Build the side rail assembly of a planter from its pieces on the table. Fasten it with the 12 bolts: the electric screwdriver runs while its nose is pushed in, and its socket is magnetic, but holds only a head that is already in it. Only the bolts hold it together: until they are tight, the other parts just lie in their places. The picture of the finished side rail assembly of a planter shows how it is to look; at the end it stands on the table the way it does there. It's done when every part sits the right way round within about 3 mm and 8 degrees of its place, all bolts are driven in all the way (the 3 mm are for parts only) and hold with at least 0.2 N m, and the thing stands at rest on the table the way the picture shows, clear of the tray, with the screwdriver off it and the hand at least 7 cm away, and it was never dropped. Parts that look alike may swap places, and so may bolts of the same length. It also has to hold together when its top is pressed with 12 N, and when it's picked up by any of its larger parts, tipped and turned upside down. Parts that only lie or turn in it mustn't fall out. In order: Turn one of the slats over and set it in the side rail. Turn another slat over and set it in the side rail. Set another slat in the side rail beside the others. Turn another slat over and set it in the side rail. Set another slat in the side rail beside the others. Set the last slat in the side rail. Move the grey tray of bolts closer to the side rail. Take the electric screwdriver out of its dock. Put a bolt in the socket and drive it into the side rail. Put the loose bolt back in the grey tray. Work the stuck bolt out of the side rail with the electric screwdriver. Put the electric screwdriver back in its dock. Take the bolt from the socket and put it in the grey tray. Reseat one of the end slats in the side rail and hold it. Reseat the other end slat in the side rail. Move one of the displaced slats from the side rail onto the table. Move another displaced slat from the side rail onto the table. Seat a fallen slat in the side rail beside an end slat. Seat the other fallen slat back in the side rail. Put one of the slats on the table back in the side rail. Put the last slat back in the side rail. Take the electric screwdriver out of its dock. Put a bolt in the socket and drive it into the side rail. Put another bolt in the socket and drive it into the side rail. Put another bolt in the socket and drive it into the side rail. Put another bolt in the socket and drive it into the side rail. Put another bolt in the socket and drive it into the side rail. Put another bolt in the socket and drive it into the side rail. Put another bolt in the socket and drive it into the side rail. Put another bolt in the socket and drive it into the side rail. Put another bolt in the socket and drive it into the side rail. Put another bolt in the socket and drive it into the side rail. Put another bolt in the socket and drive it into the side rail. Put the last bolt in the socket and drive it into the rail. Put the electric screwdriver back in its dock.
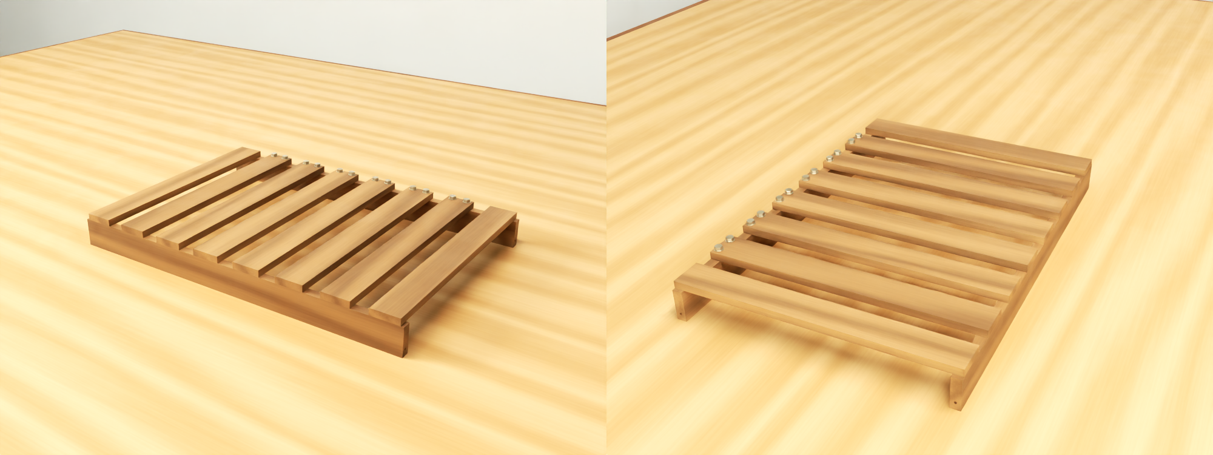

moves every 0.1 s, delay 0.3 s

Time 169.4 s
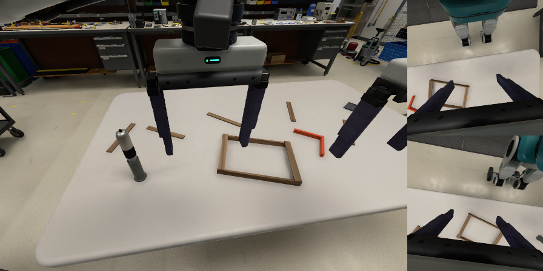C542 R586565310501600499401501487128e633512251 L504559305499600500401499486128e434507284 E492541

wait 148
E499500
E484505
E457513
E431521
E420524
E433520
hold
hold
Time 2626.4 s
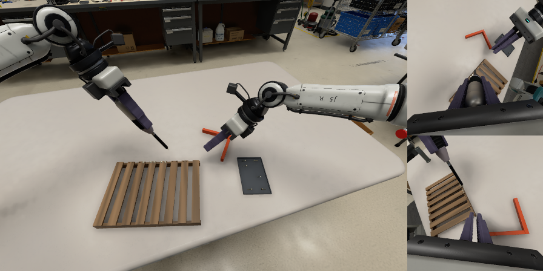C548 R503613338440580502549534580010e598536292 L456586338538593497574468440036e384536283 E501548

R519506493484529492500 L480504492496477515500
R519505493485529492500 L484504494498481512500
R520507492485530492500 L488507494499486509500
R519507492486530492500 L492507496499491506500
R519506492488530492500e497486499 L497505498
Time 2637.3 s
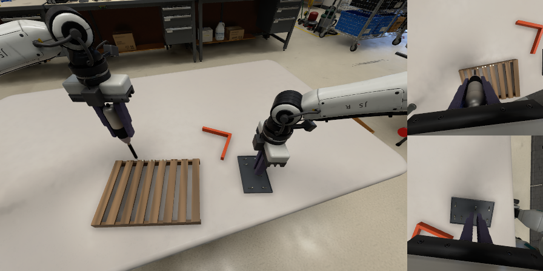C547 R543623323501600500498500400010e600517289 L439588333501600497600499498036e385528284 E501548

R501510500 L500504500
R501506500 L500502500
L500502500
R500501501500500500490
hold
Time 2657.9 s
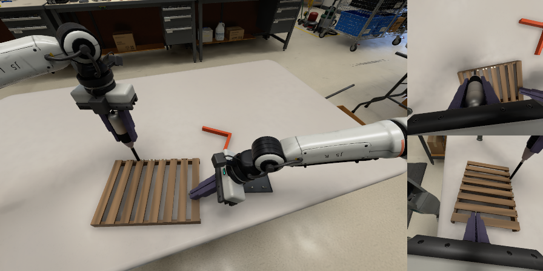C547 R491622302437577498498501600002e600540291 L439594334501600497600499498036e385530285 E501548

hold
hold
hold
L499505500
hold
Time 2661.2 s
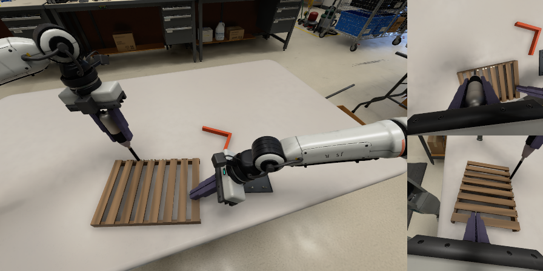C547 R491622302437577498498501600002e600540291 L436594334512599498599488498036e380532279 E501548

hold
hold
hold
hold
hold
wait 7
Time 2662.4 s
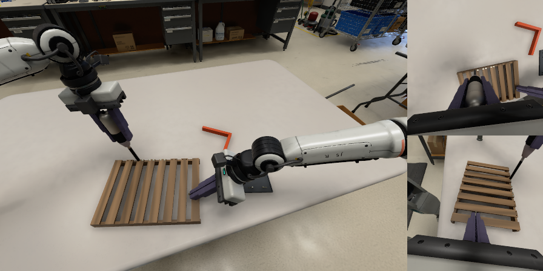C547 R491622302437577498498501600002e600540291 L436594334512599498599488499036e380532279 E501548

hold
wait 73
L496499500499501496500
L491500500499501491500
L486501500499500487500
L484502501499500484500
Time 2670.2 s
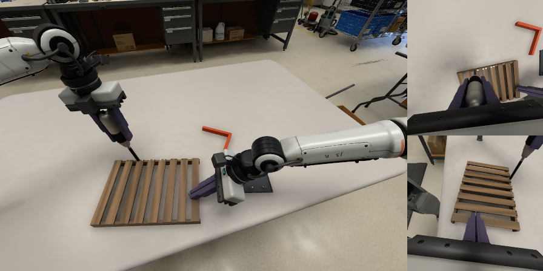C547 R491622302436577498498501600002e600540291 L436594334512599497599488499036e380532280 E501548

L485502501499500485500
L489499500499500489500
R502508500 L495495500499500494500
R502506500 L500492501
R502504500 L506488502500500499500
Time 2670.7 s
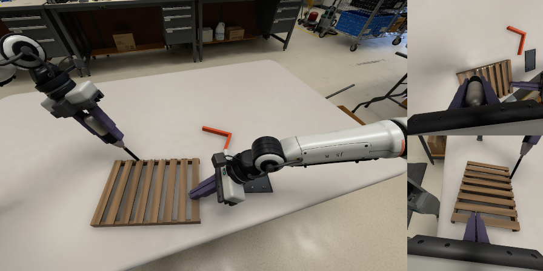C547 R491622302437577498498501600002e600540291 L429595334535593497594465498036e373535270 E501548

R502501500 L513485504501500498500
R502498500 L523484506500500497500
R501494500 L531483508500500495500e508495513
R500492500 L536484509501499494500
R500491501500500501500 L539486509501499493500
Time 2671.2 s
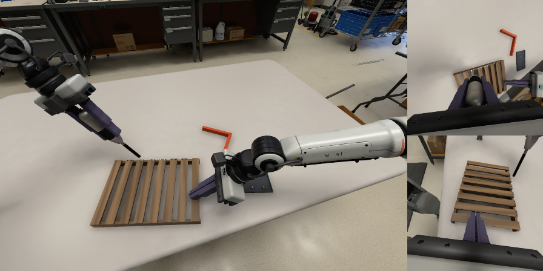C547 R491622302437578498498501600002e600540291 L431590334542591496591458498036e372535269 E501548

R500489508500500503500 L540486509501500492500
R500488516500501504500 L540486509501500492500
R499491527500501507500 L537487508501499494500
R499493537500501510500 L531489506501499495500
R499496543500502512500 L522492505501500496500
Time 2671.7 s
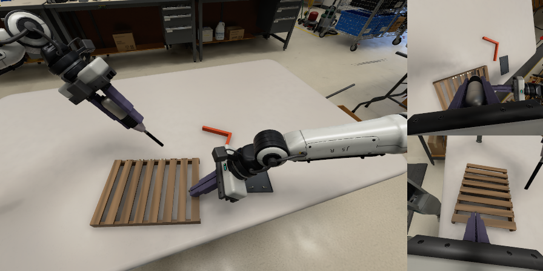C548 R497624304437578498498501600002e607544292 L455589341551586497586449498036e384540280 E501548

R498497545501502512500 L514495503500500497500
R498497546501502513500 L507497502500500498500
R499496545501502513500 L501498500
R499496541501502511500
R497495536501501509500e482516503
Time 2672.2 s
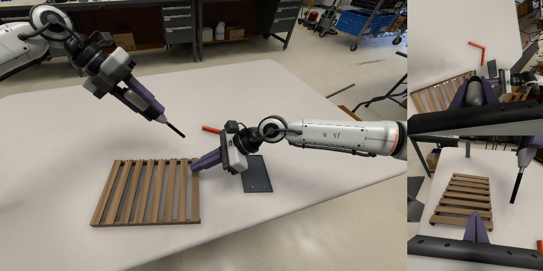C548 R496620325424564499501502600002e609555289 L472583345559581498581441498036e389540286 E501548

R495494526500501507500
R495493517500501505500
R496494508
R497495503
hold
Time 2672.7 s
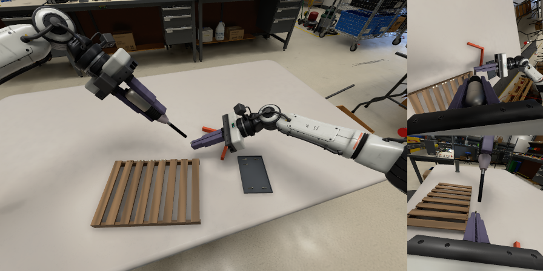C547 R488612344412548500501502600002e595561288 L466578343560580499580440498036e383534283 E501548

hold
hold
L500499500
hold
hold
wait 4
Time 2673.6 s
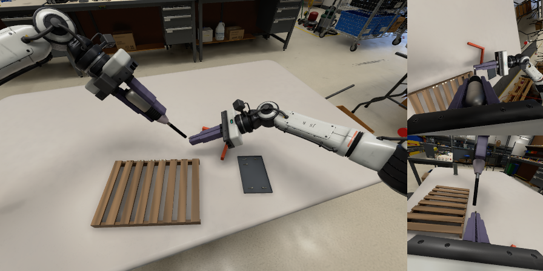C547 R487611346411546501502502600002e594562289 L466578343560580499580440498036e383535283 E501548

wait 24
R500499499
R499498497
R498496496
R497495496
R496494496
R497493497
R497494499
R498497500
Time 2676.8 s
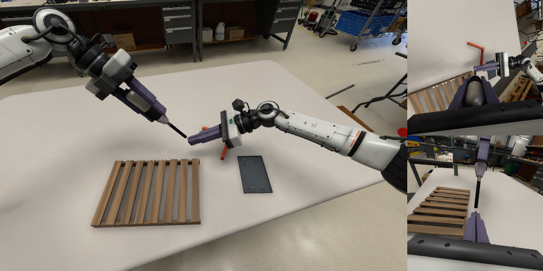C547 R486609344411547501502502600002e595561288 L466578343560580499580440498036e383535283 E501548

R498499500
R498499500500500499500
R499499500500500497500
R500499500500500494500
R500499500500500492500
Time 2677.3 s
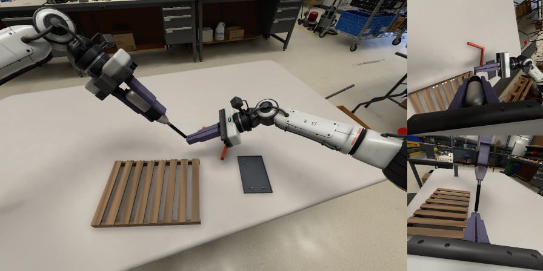C547 R485607344412547501502502600002e595560289 L466578342560580498580440498036e383535283 E501548

R500499500500500489500
R500499499500500487500
R501498499500500487500
R501498499499500489500
R501499500
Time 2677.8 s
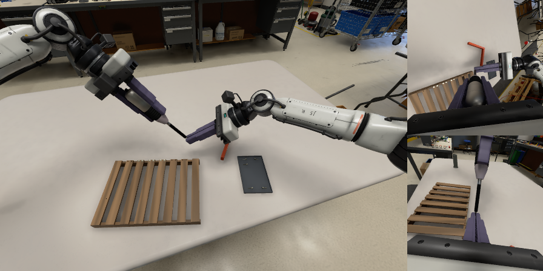C547 R485607344421561501503501600002e593552292 L466578343559580499580441498036e383535283 E501548

R500499500500499499500
hold
hold
hold
hold
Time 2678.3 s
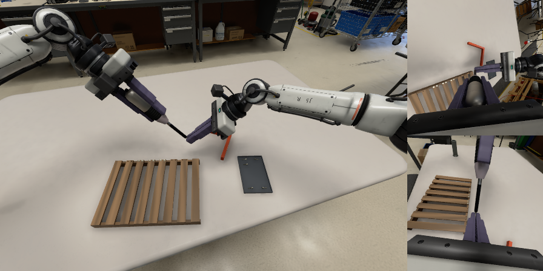C547 R486607344429571501503502600002e590543296 L466578343560580499580440498036e383535283 E501548

hold
L500500500501501500500
R500500500 L500500500506508500500
L500500500511515499500
L500500500514519499500
L500499500516521499500
R500499499 L500499499517523500500
L500499500517524500500
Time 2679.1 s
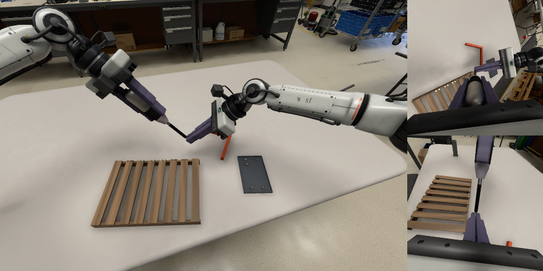C547 R486607344429571501502501600002e589543296 L466578343560580498580441488036e383535283 E501548

L500500500518524499500
L499499501518525499500
R500500500 L499498501518525499500
L500499500517523499500
L500499500513517500500
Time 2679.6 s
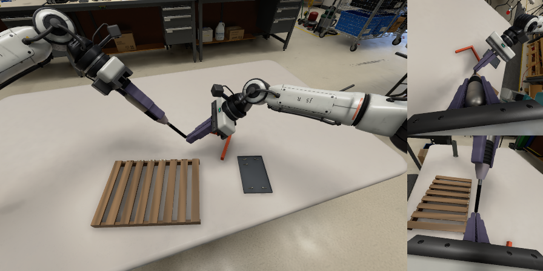C547 R486606344429570501502501600001e590543296 L465578342559580498560454435036e384538283 E501548

L500498500506509500500
R500500500 L500498500499499500500
R500500500 L500498499494492500500
L499498499495493500500
hold
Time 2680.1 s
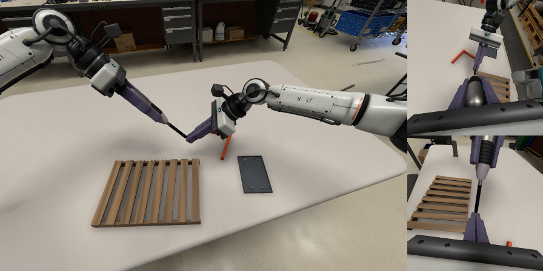C547 R486606344429570501502501600001e590543296 L465579343559581498532474409036e384539283 E501548

R500500500 L500499500
hold
hold
hold
hold
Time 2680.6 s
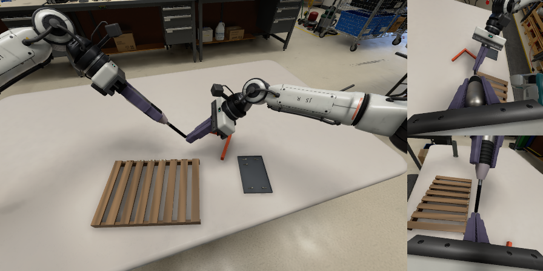C547 R486606344429570501502502600001e590543296 L465578343559581498539469413036e384539283 E501548

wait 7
R500500500500501500523
hold
hold
hold
hold
hold
R501500500
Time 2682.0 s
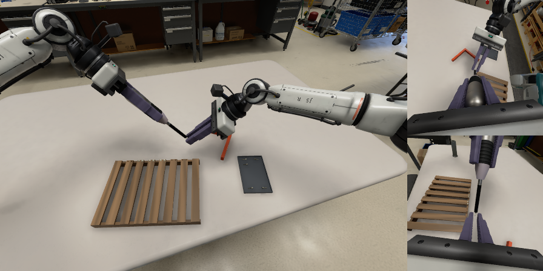C547 R486606344429571501503502600023e590543296 L465578343559581498539469413036e384539283 E501548

R504500499
R508499499499500500485
R513498499497503499500 L500499499498498501500
R518499499493508499500 L501500498496494504500
R520501498487513498500e511490496 L502502496494490508500
R519504497482518497500 L503503494491486511500e507488507
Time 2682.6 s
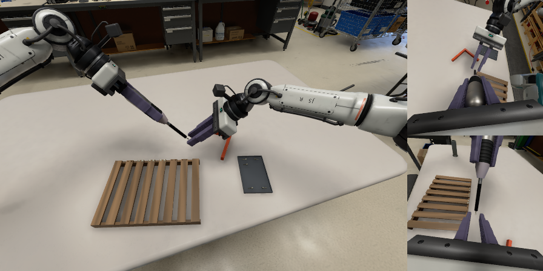C547 R487606344429571501503502600025e591543295 L465579343559581498539469413036e384539283 E501548

R518505497480522496500 L503504493490482513500
R516506497479524496500 L504504493490479514500
R517507496478524496500 L503505492490477515500
R517505497479525496500 L503503493491477515500
R516505496479525495500 L503503493493477515500
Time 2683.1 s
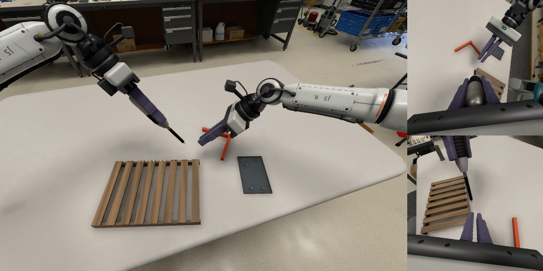C547 R498608342433574502531526591010e596538293 L466581340546589498562466429036e387535286 E501548

R516505497480526495500 L504503493494476515500
R516506497480526496500 L504504493496477515500
R517507496481526496500 L503505493497478514500
R517506496481527495500 L502506493498482511500
R516505496482527495500 L501506495499488507500e511494505
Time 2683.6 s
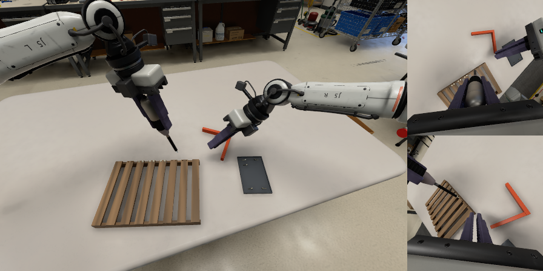C547 R506611340440580502570551550010e598532292 L468584336519598498593481469036e397528294 E501548

R515505496482527495500 L500506498500493504500
R516505496482528496500 L501504500
R516505497483528495500 L501501500
R516506497484528495500
R516505496484529495500
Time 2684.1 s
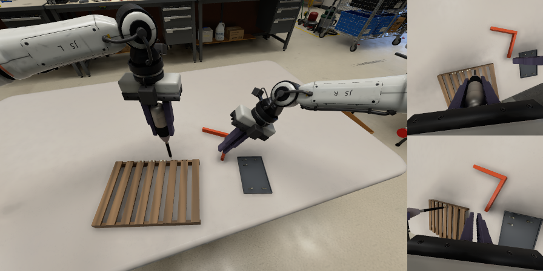C547 R515614337448585501585552490010e600526291 L469588334501600498600499497036e404525297 E501548

R518505496485529495500e503495496 L500499500
R517505497485529495500e506502495
R517505497485529495500e507504496 Le501497500
R517505497486530495500e506502497
R517506496487530495500e507503496
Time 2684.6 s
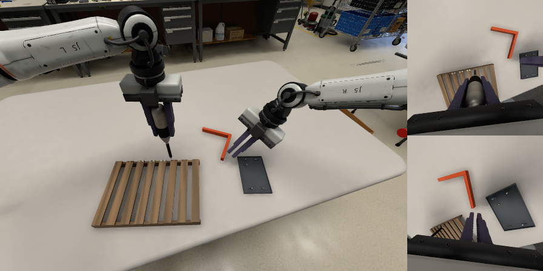C547 R522616336455589501570536438010e600520290 L469588334501600498600499497036e405526298 E501548

R515506496488528496500e506503496
R513505497490524496500e506504496
R510503498493518497500
R507502499496511498500
R504501500498505499500
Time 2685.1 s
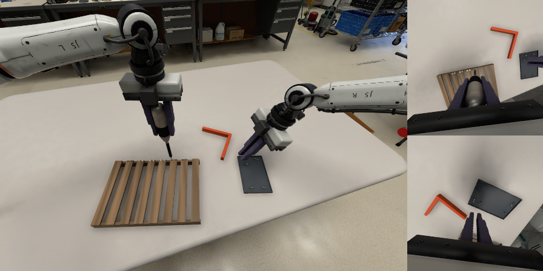C547 R531618335463593500526510404010e604521287 L469588334501600498600499497036e405524297 E501548

R501500500
hold
R500500500500500500500
R500500500
hold
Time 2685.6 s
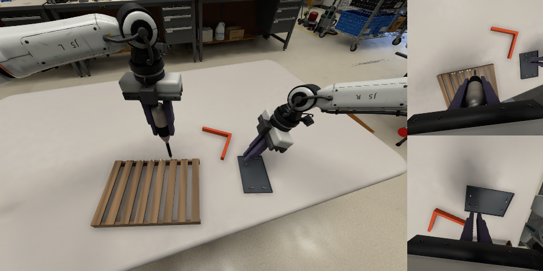C547 R535619334467594499502500400010e605521287 L469587334501600498600499497036e405524297 E501548

hold
hold
hold
hold
hold
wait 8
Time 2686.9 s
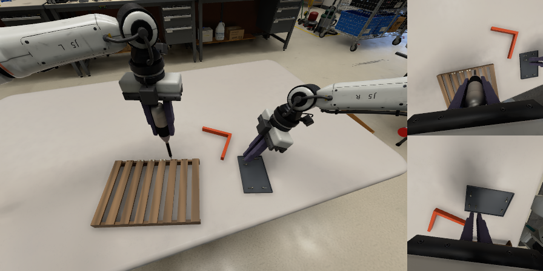C547 R535619334467594499502500400010e605521287 L469587334501600498600499497036e405524297 E501548

hold
hold
hold
hold
hold
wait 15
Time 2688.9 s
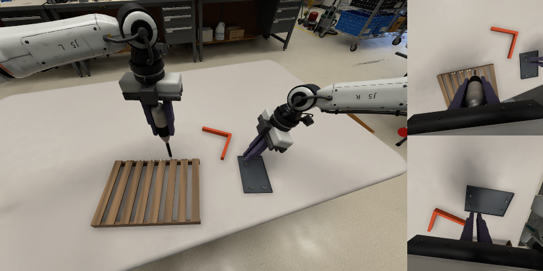C547 R535619334467594499502500400010e605521287 L469587334501600498600499497036e405524297 E501548

hold
hold
hold
hold
hold
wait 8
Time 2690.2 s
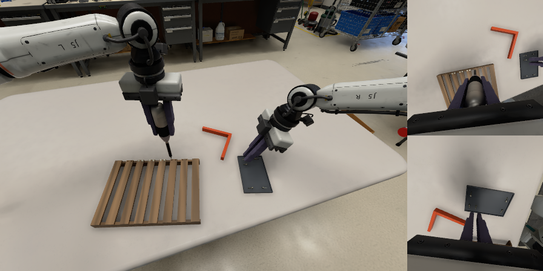C547 R535619334467594499502500400010e605521287 L469587334501600498600499497036e405524297 E501548

hold
hold
hold
hold
hold
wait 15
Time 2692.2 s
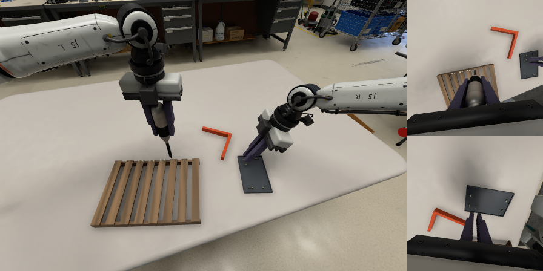C547 R535619334467594499502500400010e605521287 L469587334501600498600499497036e405524297 E501548

hold
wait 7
R499504500500500498500 L500500500
R498509500500500496500e493503506 L499502500
R497515500500501494500e491508508 L499504501
R496520499500501493500 L499505501
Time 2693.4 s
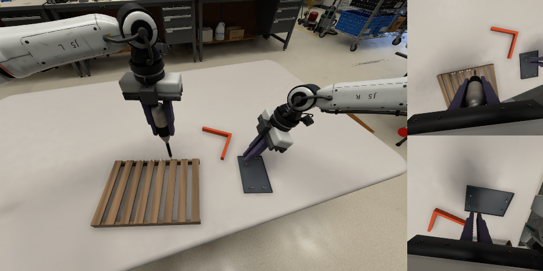C547 R535619334467594499502500400010e605521287 L469587334501600498600499497036e405524297 E501548

R497519499501500495500 L500506501
R499514500501500497500 L500505501
R500509500 L501503500
R500505500500500500500 L501502499
R500503500 L500501499
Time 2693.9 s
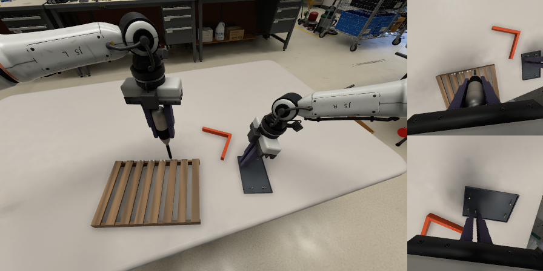C547 R533629334477597500501500400010e599525291 L469591334501600498600499497036e404526297 E501548

hold
hold
R500502500500500500491
hold
hold
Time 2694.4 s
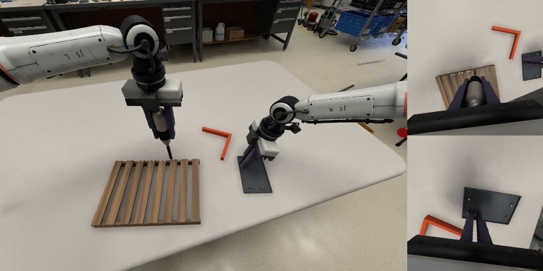C547 R533630334477597500501500400010e598526292 L469592335501600498600499497036e404526298 E501548

hold
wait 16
L500498500
L500496500
L501495501
hold
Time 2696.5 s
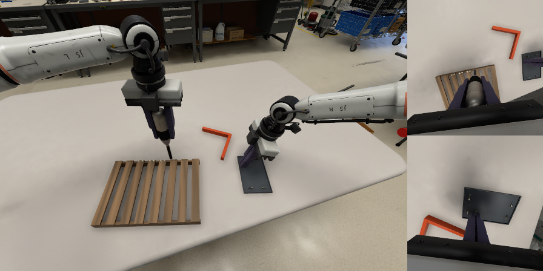C547 R533630334477597500501500400002e598526292 L469592334501600498600499497036e404526298 E501548

L501500500
L500504500
hold
hold
hold
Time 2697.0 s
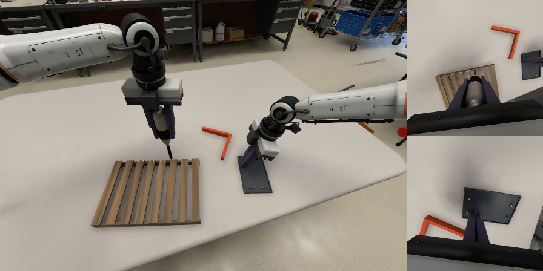C547 R533630334477597500501500400002e598526292 L469591334501600498600499497036e405526298 E501548

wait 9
L500499501
L500497501
L500495501
L500494501
L500497501
L500503500
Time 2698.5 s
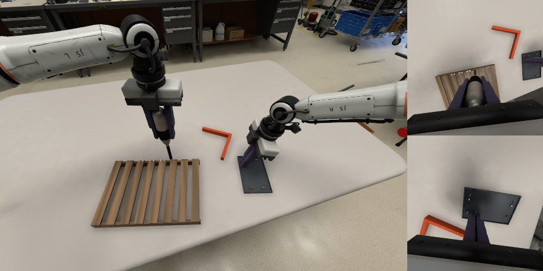C547 R533630334477597500501500400002e598526292 L469591334501600498600499497036e405526298 E501548

L500506500
L500504500
hold
hold
hold
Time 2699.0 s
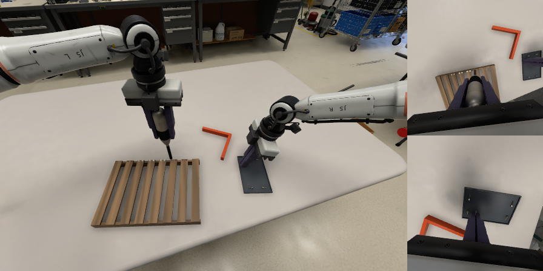C547 R533630334477597500501500400002e598526292 L469592334501600498600499497036e404526298 E501548

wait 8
L500499500
L500496500
hold
L501496501
L501500501
L501503501
L500504501
